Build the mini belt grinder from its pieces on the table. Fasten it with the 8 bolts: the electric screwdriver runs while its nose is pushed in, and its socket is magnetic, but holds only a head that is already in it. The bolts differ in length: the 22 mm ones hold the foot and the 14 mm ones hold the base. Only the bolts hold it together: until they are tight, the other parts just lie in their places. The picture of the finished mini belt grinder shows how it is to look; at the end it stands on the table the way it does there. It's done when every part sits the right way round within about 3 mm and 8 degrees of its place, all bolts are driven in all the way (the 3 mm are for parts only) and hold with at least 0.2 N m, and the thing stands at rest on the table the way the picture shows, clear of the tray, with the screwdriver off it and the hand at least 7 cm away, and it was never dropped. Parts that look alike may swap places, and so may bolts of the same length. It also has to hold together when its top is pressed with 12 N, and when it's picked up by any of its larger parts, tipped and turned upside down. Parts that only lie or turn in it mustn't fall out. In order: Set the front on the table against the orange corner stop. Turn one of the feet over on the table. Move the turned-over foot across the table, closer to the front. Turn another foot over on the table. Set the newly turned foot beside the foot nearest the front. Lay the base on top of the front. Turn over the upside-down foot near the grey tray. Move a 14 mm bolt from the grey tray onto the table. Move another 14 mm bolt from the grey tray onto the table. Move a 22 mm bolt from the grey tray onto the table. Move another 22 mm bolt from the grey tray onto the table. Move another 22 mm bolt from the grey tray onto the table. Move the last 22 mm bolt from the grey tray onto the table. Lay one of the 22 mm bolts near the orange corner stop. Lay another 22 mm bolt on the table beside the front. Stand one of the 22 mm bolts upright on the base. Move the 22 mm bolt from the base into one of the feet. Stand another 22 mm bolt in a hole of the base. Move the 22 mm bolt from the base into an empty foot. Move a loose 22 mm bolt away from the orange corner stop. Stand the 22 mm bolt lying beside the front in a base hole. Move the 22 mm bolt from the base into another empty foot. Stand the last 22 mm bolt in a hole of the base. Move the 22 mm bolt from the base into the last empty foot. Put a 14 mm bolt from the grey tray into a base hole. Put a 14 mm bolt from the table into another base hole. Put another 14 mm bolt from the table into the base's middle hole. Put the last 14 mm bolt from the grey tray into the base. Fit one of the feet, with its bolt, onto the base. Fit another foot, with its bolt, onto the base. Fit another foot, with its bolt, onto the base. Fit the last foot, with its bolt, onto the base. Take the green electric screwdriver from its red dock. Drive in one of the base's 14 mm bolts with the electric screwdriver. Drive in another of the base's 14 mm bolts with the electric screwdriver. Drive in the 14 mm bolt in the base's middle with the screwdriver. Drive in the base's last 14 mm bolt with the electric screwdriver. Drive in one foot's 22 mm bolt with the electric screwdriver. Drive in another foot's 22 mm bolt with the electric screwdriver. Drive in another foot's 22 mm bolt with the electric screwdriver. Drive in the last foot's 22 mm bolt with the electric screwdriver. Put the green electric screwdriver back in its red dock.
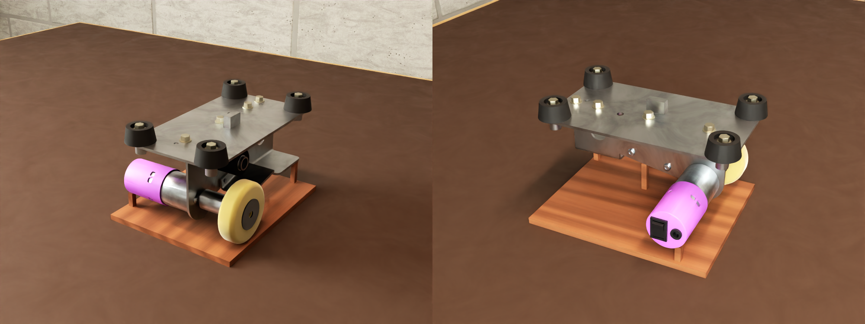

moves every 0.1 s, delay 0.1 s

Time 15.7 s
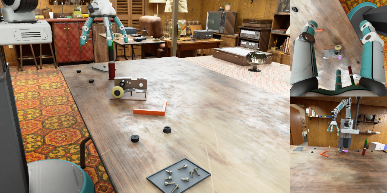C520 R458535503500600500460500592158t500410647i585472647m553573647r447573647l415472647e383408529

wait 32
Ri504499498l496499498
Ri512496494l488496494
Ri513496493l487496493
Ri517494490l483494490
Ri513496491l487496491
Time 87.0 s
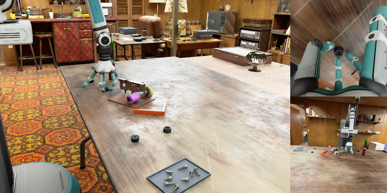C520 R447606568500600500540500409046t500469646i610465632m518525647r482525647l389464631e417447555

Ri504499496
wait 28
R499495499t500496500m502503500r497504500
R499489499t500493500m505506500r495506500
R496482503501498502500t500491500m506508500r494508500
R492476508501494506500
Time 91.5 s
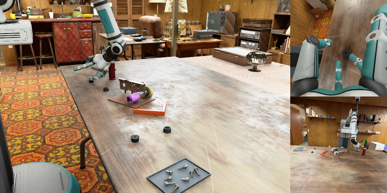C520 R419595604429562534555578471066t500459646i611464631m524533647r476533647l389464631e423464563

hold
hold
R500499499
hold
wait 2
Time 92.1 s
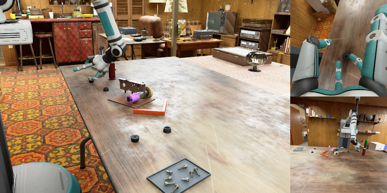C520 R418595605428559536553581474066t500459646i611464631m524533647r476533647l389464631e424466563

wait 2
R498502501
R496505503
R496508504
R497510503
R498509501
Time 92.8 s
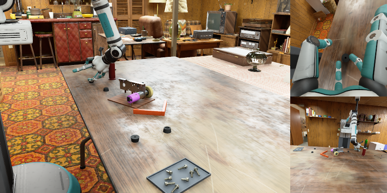C520 R417597606428559536553581474066t500459646i611464631m524533647r476533647l389464631e424468564

R500506500
R500504499
R500503498
hold
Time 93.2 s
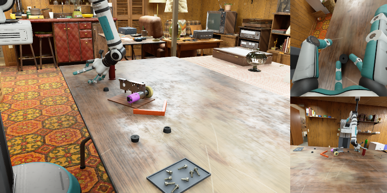C520 R417600607428559536553581474066t500459646i611464631m524533647r476533647l389464631e424471565

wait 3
Rm499501500
Rt500501500i502499498m499499500r501499500l498499498
Rt500505500m497496500r503497500
Rt500508500m495494500
Rt500505500m497497500r503496500
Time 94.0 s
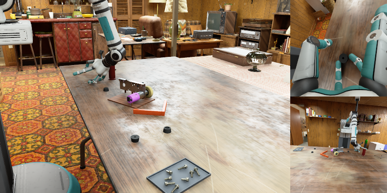C520 R417601607428559536553581474063t500461646i611464631m524532646r477532647l389464631e425471565

Rt500505500m497496500r503496500
Rt500503500m497497500r503496500
Rt500502499m498498499r501499499l499500499
Rt500504498i499500501m497497498r503498498l501501501
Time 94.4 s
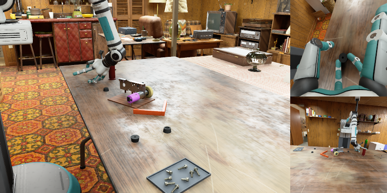C520 R417601607428559536553581474051t500468646i611464631m521527647r479527647l388464630e425471565

R499499499499500499500t500506497i495501504m495495497r505496497l505502504
R498497500497500494500i493502506l507502506
R496495501494500487500t500504498i493502506m495496498r505496498l506502505
R494495502490500481500t500503500i494502505l504501503
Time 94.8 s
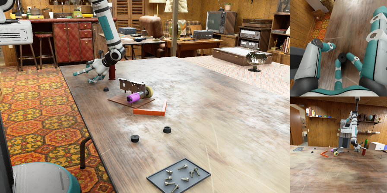C520 R417601607430562535556578472044t500473644i607465634m520523645r479525645l395466636e424469566

R493496503487500476500i495502504r505497499l503501502
R493499503486500474500l503501502
R493501502487500474500i498501502
R494503501487499475500t500493503i512496490m498503502r502502502l488496490
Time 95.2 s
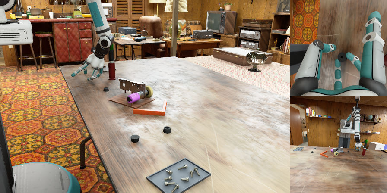C520 R415601608454586522577551461040t500476644i601467639m520522645r480523645l400467639e412452571

R495504501487499475500m498504502r503503502
R497503502490500480500m498504502
R498502501494500487500m497502501r504501500
R498502499496500491500l498499498
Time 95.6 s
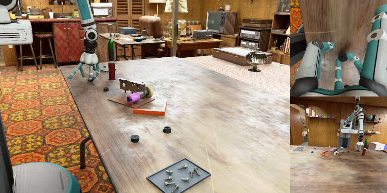C520 R414603608487599506589515456048t500470646i611464631m520526647r480526648l389464631e399445580

R498501499496500491500m496500499r504499499
R498501499495500491500m495500499r505499499
R497501500495500491500r505498499
R497502499496500492500m495499499
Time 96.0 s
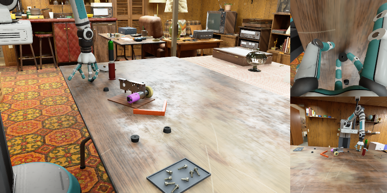C520 R414604608500600500590500456049t500469647i613463629m520527648r480527648l387463629e394444583

R497502500497500493500r505498498
R496502501m494498498r506498498
R495503501
R495502501r506498498
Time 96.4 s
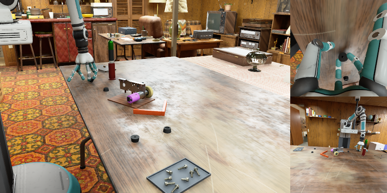C520 R413605609509599495589490456048t500469647i613463629m520527648r480526647l387463629e390445587

R494501501501500502500m493498498
R493501501502500503500
R493501501t500498500m494499498r506499498
R493501502501500502500t500495500m496502498r503502498
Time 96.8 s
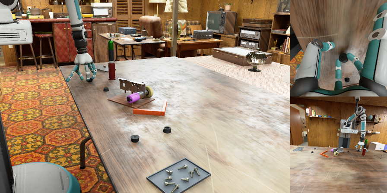C520 R411605610508600496589491456048t500469647i613463629m520527647r481526647l387463629e389445588

R493501502501500502500t500492500m498505498r501506499
R494501502501500503500t500491500m500508498r499509499
R494500502502500503500t500499500m498502499r502503500
Rt500499500m500502500r500503500
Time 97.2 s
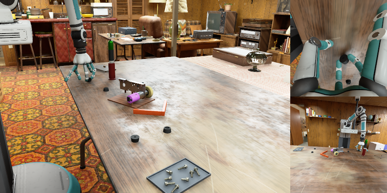C520 R408606611505600497590494456060t500462647i613463629m520532646r479531646l387463629e389445588

Rt500496500m503504500r498505500
Rt500494500m504505500r496506500
Rm504504500
Rm503500501r497500501
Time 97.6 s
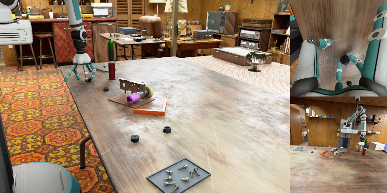C520 R407606612504600498590496456069t500458647i613463629m523536645r477537646l387463629e389445588

Rr498498501
Rm501498501
Rr500498500
hold
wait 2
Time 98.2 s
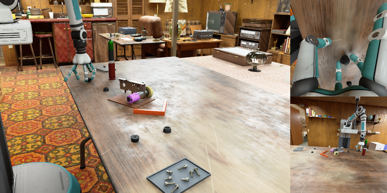C520 R407606612503600499590496456072t500456647i613463629m526536647r474536647l387463629e389445588

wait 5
R500498498500500502500t500503500m498497500r502497500
R502497497502500505500t500503499i499500500r502497499l501500501
R504497497504500507500t500507499i497501502m497495499r504495499l503501503
R505497496505500509500t500510497i494502505m495493498r505493498l506502505
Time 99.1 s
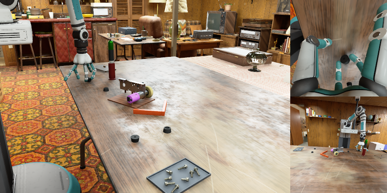C520 R407605611500600499590500456068t500458646i612463630m524534647r475534647l387463629e390445587

R505496496506500511500t500499500i502500499m500501500r500500501l500501500
R506495496507500513500t500496501i503499498m502502501r498502501l497499497
R506494496508500515500
R506494496509500518500
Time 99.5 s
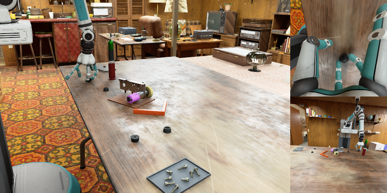C520 R410604610482598509588520456064t500460646i613464630m523532646r477532647l389464630e398445581

R506495496511500521500
R506496496512500523500
R506497496512500524500
R506497496512500523500
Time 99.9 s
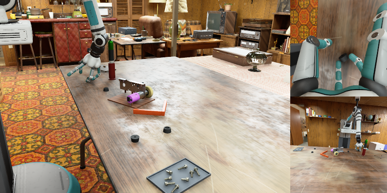C520 R411601610452585523576553462065t500459646i613463629m524533647r476533647l387463629e410452574

R505497495512500522500
R504498496510500519500
R503499497507500514500
R501499498504500508500
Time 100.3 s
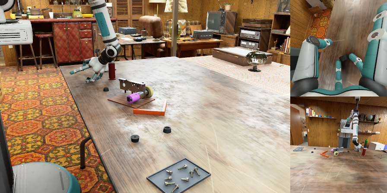C520 R413600609430563534556578472065t500459646i613463629m524533647r476533647l387463629e421466568

hold
hold
R500500499
hold
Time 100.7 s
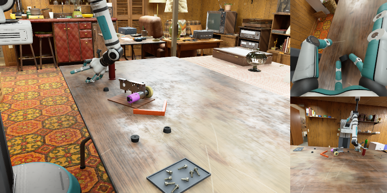C520 R413600609427558536552581474065t500459646i613463629m524533647r476533647l387463629e423470567

Rt500502500m498498500r502498500
Rt500505500m497496500r503496500
Rt500508500m497496500r503496500
Rt500504500m497496500r503496500
Rt500504500m497496500r503496500
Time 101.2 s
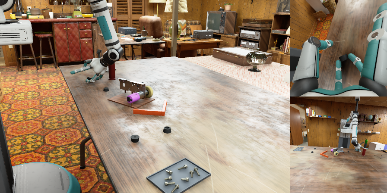C520 R413600609427559536552581474057t500464646i613463629m522530647r478530647l387463629e423470567

Rt500501500m499499500r501499500
Rt500504499i499500501m498497499r502498499l502501502
Rt500506498i496501504m496496498r504496498l506502505
Rt500507497i493502506m495495497r504495497
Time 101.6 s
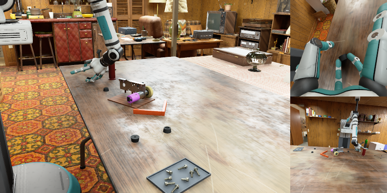C520 R413600609427559536552581474051t500467646i613463629m520527647r480527647l387463629e423470567

Rt500507498i493503506m495495498r505494498l506502505
Ri494502505m495496498l506502505
Ri494502505l506502505
R499498499499500498500t500493503i498500501m499503501r501503501l501500500
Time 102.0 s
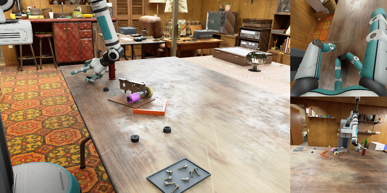C520 R413600609427559536552581474040t500476644i605466636m519522645r481522645l394466635e423470567

R498497500497500492500i507498494m499504502r501504502l491497492
R495497501494500486500i510497491r502504502
R493497502490500480500t500498501i511496490m498502501r502503501l492498494
R492498502488500476500r503501500
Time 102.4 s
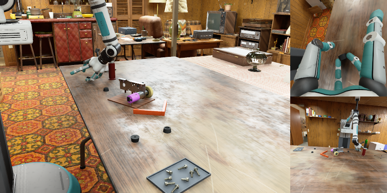C520 R413600609434568533561574470048t500469646i606466635m520526647r480526647l391464632e420463568

R493500502487500475500i504499496m497500500r503500499l499500499
R493502501486500475500i504499496
R494503501486500474500m496499499r503499499
R494504501488500476500r503499499l497499497
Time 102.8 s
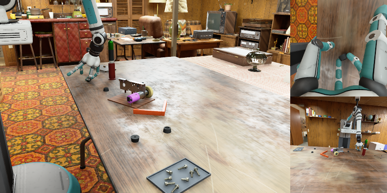C520 R411601610459589520580546460049t500469647i610464632m520527648r481527648l388464630e406449575

R496503501492500482500l496499496
R498501501494500488500m496499499r504498499
R499501500495500491500
R498501500496500491500m496499498l498499498
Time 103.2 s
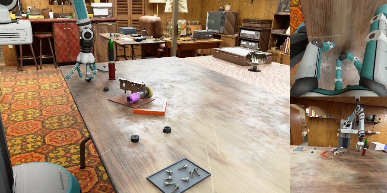C520 R410603610490599505589511456048t500469647i610464631m519526647r481526647l389464631e395444582

R497501499496500491500m495498498r504498498
R497501500496500491500
R498502500496500492500l497499497
R498503501496500492500
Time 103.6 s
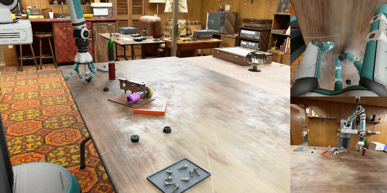C520 R409604610503600499590497456047t500469647i610464631m519525647r481525647l389464631e390444586

R498503501498500496500r505499499
R497502501500500500500
R496502500502500504500m495499499
R496502501503500505500t500498500m496500499r504501499
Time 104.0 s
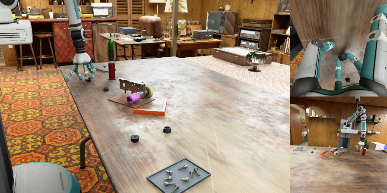C520 R409605611509600495589490456046t500469647i610464631m519525647r481525646l389464631e388445589

R496501501503500505500t500495500m498504499r502505500
R495500501502500504500t500492500m501507499r499509500
R495500501501500503500t500491500m503509499r497511500
R495500501501500502500t500500499m500503499r500504499
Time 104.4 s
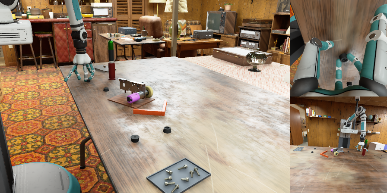C520 R407606612502600499590498456054t500464647i610464631m519529646r481528646l389464631e389446588

R496499500t500499500m502503500r498503500
Rt500497500m504502501r496501500
R499499499t500494500m505503501r495502501
hold
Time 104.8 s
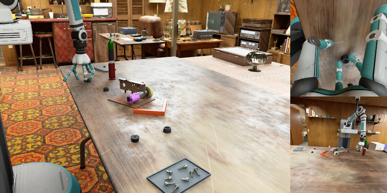C520 R405606612500600500590500456062t500461646i610464631m521533646r479534646l389464631e389446588

hold
hold
Rm501500500
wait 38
R503499498
R506499496
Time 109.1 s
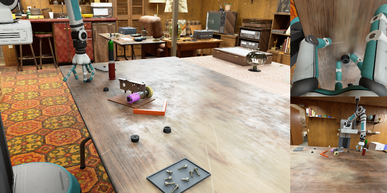C520 R405606612500600500590500456072t500456646i611464631m526535647r475535647l389464631e389446588

R511498493
R515498490
R515498491
R512498493i502499498m499499500r501498500
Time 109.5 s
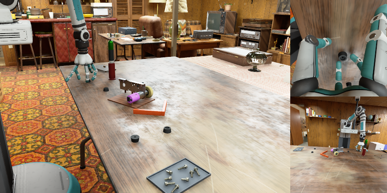C520 R410606610500600500590500456072t500456646i611464631m526535647r475535647l389464631e392446586

R507500495t500504500m497496500r503496500
R504502497t500508500m495494500r505493500
R502502499t500510500m494492500r506491500
Rt500510500m494492500r503495500
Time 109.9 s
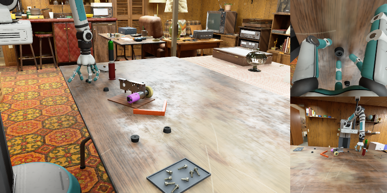C520 R413606608500600500590500456064t500460646i611464631m523532647r477532647l389464631e395446585

R499499499t500504500m497496500r503495500
Rt500502500m499499500r501499500
Rt500503499i501500499m498497499r503496499l500500499
Rt500504499i498501502l502501502
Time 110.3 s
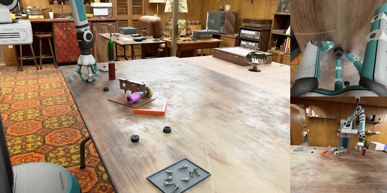C520 R414607608500600500590500456048t500468646i611464631m519526647r481526647l389464631e395446585

Ri497501503m498497499r503496499l504501503
Rt500503499i496501503m499498499r502497499l503501503
Ri496501503m499498499l503501502
Ri497501502r501498499l505501503
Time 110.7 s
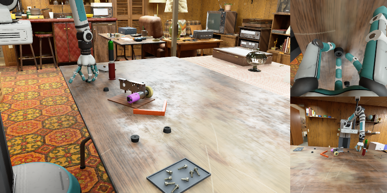C520 R414607608500600500590500456040t500472645i607465635m517523645r484522646l393465635e395446585

Rt500501500i496502503l504501503
Ri495502503l505502504
Ri495502503l505502504
Ri495501503m499499500l503501502
Ri497501502r501499500l501500500
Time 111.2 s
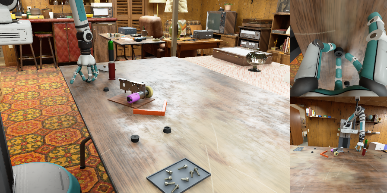C520 R414607608500600500590500456037t500473645i600468639m516522645r485520645l400468640e395446585

Rt500501500
Rl501500500
Rl502501501
Rt500501500m499499500
hold
hold
Rr501499500
Rt500501500
Rm500499500
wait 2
Rt500501500m499499500r501499500
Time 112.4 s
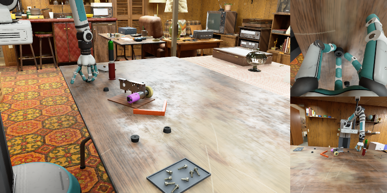C520 R414607608500600500590500456031t500476645i597468641m514519645r487518645l402469640e395446585

hold
hold
Rt500501500
hold
Rm499499500r500499500
hold
Rt500501500r501499500
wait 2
Rt500501500m500499500r501499500
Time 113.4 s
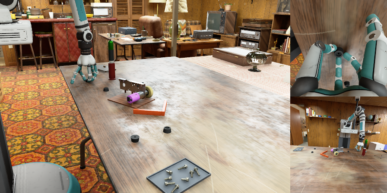C520 R414607608500600500590500456027t500478645i597468641m513518645r488517645l402469640e395446585

hold
Rm499499500
Rt500501500
hold
Rr501499500
Rm499499500
hold
Rt500501500
hold
Rr501499500
Rm499499500
Rt500502499r501498499
hold
R500496499
R500491499m499498499
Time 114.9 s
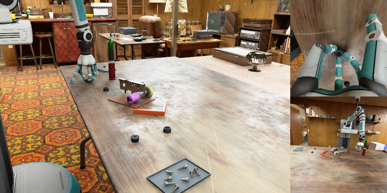C520 R414607608500600500590500456024t500480645i597468641m512516645r489515645l402469640e395446585

R504486495500502500500
R509485489500504500500
R517488479500508500500
R524493469500512500500
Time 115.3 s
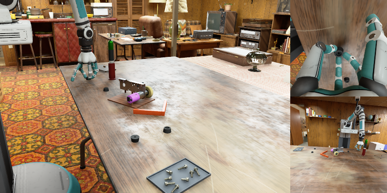C520 R416602606500600500588500453023t500480645i597468641m512516645r489515645l402469640e395443581

R529497463500515500500
R531498461500515500500
R528500465500514500500r501499500
R524502471500511500500
